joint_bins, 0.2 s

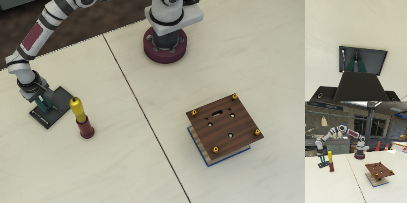R joints 83 60 69 -12 61 52, 75 -500 16, 6 3 -100, -43 90 0, 11. Camera 719 -395 1005, -45 21 -87, 43 90 0

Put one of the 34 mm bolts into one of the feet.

128 125 129 127 130 127 0
